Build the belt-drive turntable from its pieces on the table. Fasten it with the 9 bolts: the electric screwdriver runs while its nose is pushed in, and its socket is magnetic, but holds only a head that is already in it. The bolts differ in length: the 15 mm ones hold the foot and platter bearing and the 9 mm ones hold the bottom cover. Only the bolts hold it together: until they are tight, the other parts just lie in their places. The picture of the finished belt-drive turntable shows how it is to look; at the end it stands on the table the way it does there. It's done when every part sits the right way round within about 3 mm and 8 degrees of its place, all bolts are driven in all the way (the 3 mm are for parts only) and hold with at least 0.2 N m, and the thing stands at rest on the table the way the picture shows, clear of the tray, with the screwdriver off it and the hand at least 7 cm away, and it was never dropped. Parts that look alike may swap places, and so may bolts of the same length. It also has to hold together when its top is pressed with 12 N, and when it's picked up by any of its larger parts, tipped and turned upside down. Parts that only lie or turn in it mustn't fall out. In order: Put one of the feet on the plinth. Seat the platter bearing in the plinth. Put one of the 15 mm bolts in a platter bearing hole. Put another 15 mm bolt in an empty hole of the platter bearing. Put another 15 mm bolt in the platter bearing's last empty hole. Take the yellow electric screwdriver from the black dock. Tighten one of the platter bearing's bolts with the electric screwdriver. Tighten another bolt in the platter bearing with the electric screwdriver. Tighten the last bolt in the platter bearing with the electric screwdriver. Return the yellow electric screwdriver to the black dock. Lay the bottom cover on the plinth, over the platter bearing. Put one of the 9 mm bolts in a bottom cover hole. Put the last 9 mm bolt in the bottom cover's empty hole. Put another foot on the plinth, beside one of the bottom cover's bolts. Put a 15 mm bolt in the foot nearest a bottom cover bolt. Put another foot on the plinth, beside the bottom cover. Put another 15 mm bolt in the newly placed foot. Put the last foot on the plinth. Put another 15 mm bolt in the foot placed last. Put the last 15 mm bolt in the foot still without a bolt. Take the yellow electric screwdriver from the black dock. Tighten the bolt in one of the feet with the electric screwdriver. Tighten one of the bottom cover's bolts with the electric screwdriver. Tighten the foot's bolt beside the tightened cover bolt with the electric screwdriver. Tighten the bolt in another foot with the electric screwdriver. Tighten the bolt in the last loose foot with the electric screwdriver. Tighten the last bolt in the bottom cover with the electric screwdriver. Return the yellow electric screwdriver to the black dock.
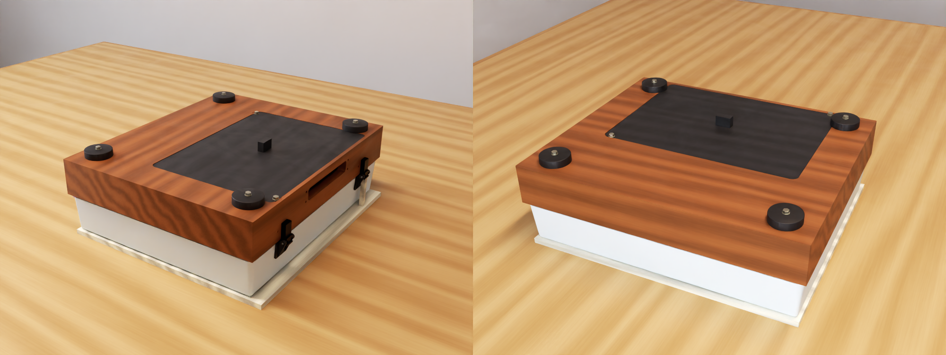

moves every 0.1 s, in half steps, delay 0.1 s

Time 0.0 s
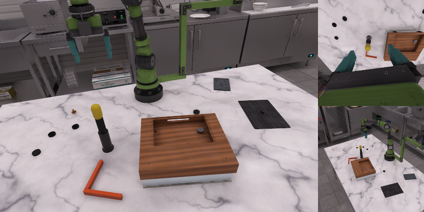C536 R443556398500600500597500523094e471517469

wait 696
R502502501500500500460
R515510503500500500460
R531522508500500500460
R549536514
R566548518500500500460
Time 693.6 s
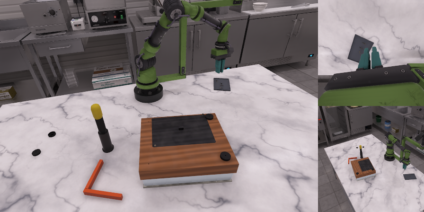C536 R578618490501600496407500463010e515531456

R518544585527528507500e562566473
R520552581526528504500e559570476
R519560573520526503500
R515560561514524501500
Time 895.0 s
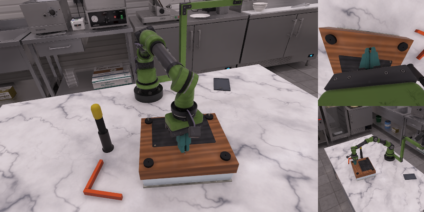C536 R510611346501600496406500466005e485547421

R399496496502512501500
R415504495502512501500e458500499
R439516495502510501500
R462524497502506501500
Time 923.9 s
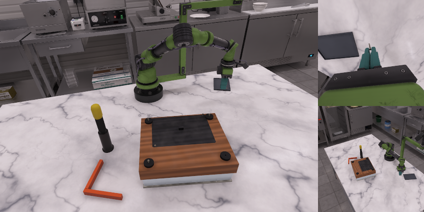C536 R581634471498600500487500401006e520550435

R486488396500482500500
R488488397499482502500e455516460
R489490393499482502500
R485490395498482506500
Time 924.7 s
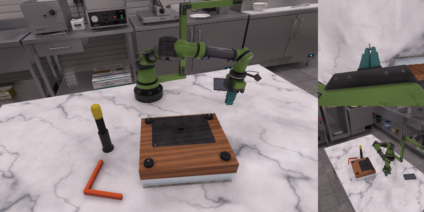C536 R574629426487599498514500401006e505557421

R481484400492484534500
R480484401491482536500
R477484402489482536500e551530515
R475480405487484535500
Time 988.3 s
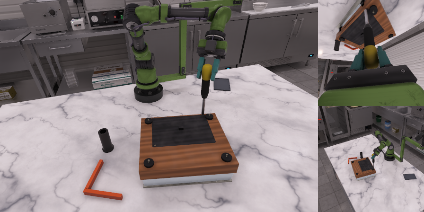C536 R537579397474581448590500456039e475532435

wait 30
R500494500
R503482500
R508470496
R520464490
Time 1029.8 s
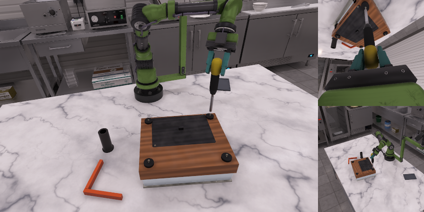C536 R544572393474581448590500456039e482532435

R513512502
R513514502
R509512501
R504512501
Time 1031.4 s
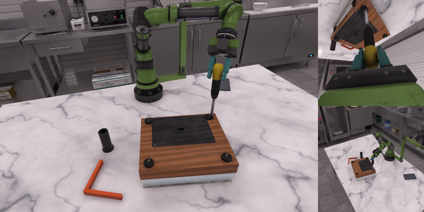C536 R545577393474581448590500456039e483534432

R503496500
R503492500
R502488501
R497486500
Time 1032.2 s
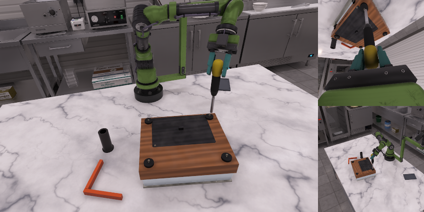C536 R544573393474581447590500456039e483533434

R493492500
hold
hold
hold
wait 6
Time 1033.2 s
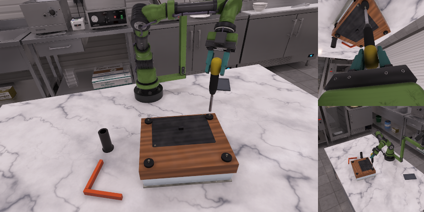C536 R543572393474581447590500456039e482532435

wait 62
R500502500
R500504500
R500508500
R500510500
R500510500
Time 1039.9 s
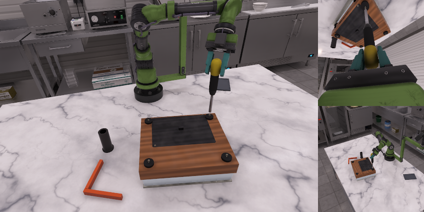C536 R543573393474581447590500456039e482532435

R500510500
R500508500e500508490
R501504498
R503502500
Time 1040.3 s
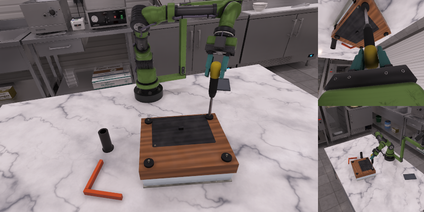C536 R543575392474581447590500456039e481533433

R502502501
R502504501
hold
hold
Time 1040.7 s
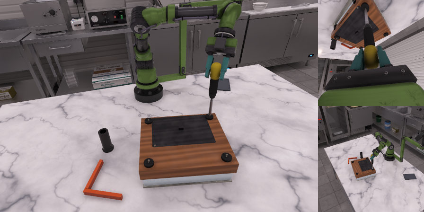C536 R543576392474581447590500456039e481534433

hold
R500502500
hold
hold
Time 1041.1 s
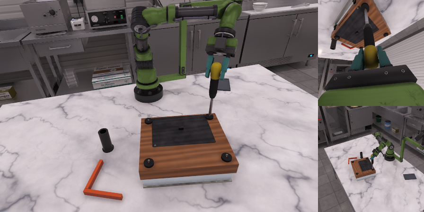C536 R543576392474581447590500456039e482534433

hold
hold
hold
hold
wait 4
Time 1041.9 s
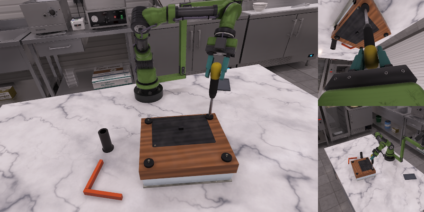C536 R543576393474581448590500456039e482534433

hold
R498498499
R498494499
R498492499
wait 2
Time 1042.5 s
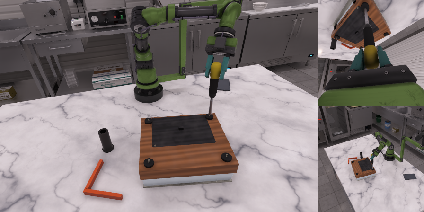C536 R543575392474581447590500456039e481534433

R499500502
R499502502
R500502500
R502502501
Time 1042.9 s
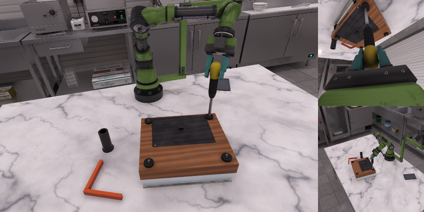C536 R543576392474581447590500456039e481534433

R502502501
hold
R500502500
hold
hold
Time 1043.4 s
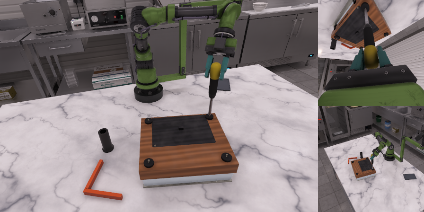C536 R543576392474581447590500456039e481534433

hold
hold
hold
hold
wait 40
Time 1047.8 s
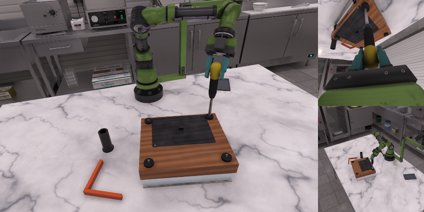C536 R543576392474581447590500456039e481534433

hold
hold
hold
hold
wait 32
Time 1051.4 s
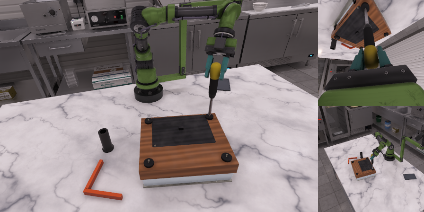C536 R543576392474581447590500456039e481534433

hold
R500500500
R500496500
R500494500
R500490500
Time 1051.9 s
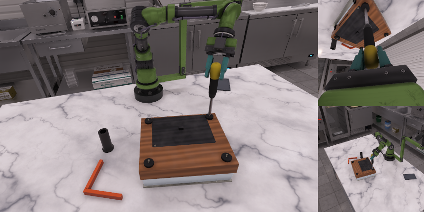C536 R543576393474581447590500456039e481534433

hold
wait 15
R502498501
R500498503
R500498503
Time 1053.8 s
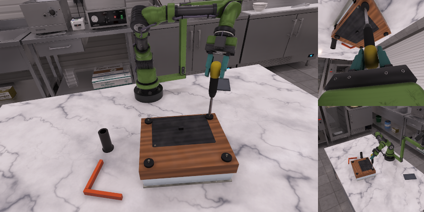C536 R543575393474581447590500456039e481533433

R500500503
hold
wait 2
R500500500
R500502500
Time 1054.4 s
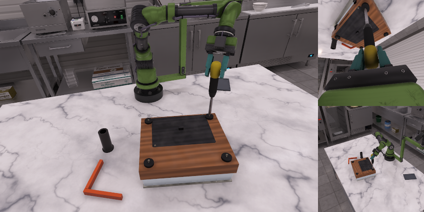C536 R543575393474581447590500456039e481533434

R500504500
R500504500
hold
R500500500
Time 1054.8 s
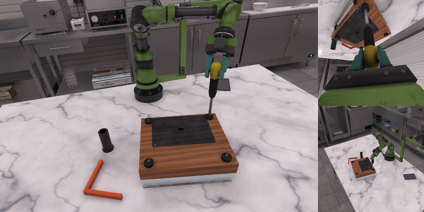C536 R543576393474581447590500456039e481533433

R500500500
hold
hold
hold
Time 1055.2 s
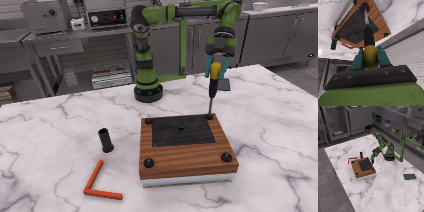C536 R543576393474581447590500456039e481533433

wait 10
R500502500
R500504500
R500506500
R501508498
R501510498
hold
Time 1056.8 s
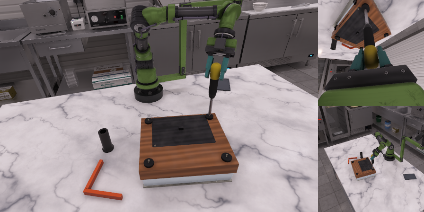C536 R543577393474581447590500456039e481533433

R498508499
hold
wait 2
R498506496
hold
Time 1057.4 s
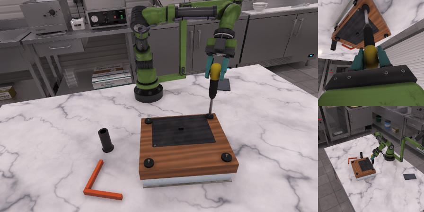C536 R543577393474581448590500456039e481534433

R498508496
hold
hold
R497508498
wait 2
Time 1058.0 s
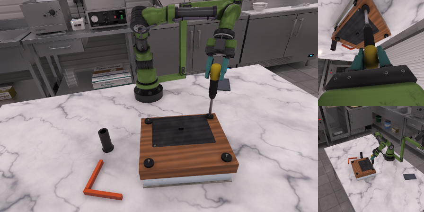C536 R543577393475582448590500456039e481534433

hold
R498508496
hold
R500510497
hold
R498508499
hold
R497510498
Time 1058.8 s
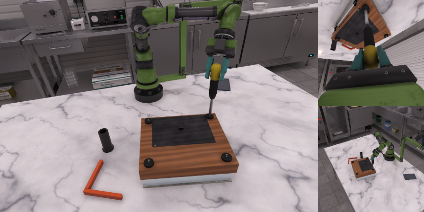C536 R544577393474581448590500456039e481534433

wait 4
R498512496
hold
hold
R498514499
hold
hold
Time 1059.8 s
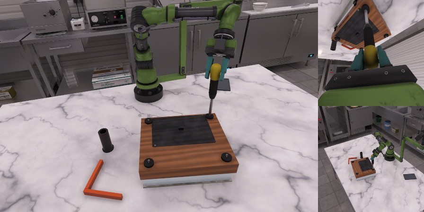C536 R543577393474581448590500456039e481534433

hold
hold
hold
hold
R497516498
hold
hold
R498518496
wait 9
R497520498
hold
hold
hold
hold
hold
R497522498
hold
hold
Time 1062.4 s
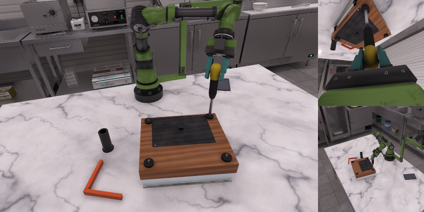C536 R543577393474581447590499456039e481533433

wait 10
R498516496
R497510498
R497504498
R498498499e499504494
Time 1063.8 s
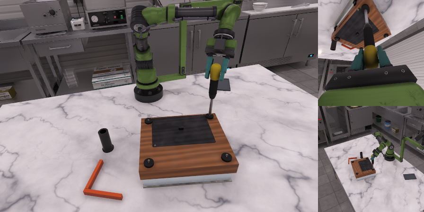C536 R543577393474581447590500456039e481533433

R498498499
hold
hold
hold
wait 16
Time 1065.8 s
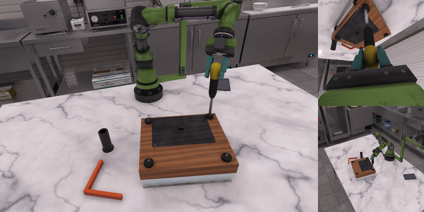C536 R543576393474581447590499456039e481534433

hold
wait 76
R498502499
R500500497
hold
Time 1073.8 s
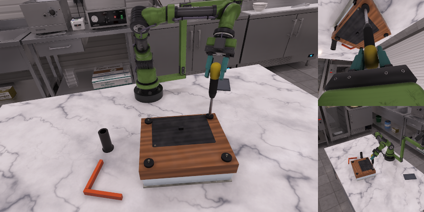C536 R543576393474581447590499456039e481534433

R498502496
R497500498
hold
hold
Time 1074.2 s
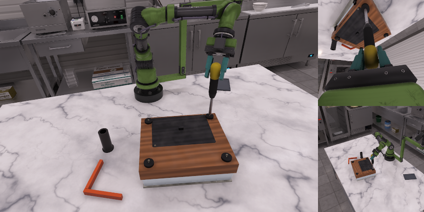C536 R543576393475581448590499456039e481534433

hold
R500500500
hold
R500502500
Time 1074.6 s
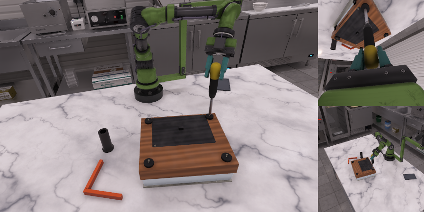C536 R543576393474581448590500456039e481534433

hold
hold
hold
hold
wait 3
